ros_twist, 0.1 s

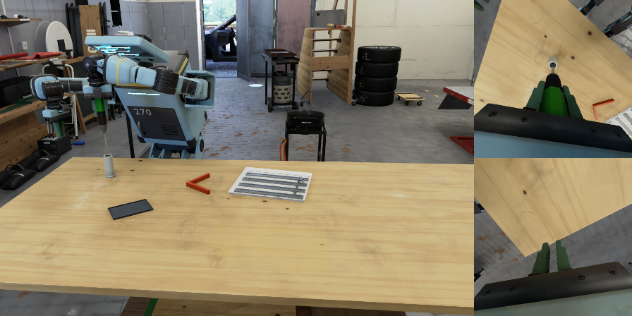R 429 -299 182, 0 0 -100, 100 -9 0, 14. L 431 -61 293, -1 0 -100, -53 85 1, 33. Base. Camera 1799 971 681, -89 -28 -35, -29 96 -2

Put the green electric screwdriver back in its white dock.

right_twist: {linear: {x: 0.000, y: 0.000, z: 0.000}, angular: {x: 0.00, y: 0.00, z: 0.00}}
right_gripper: {position: 0.014}
left_twist: {linear: {x: -0.003, y: -0.003, z: -0.016}, angular: {x: 0.00, y: 0.00, z: 0.00}}
left_gripper: {position: 0.000}
cmd_vel: {linear: {x: 0.000, y: 0.000}, angular: {z: 0.00}}
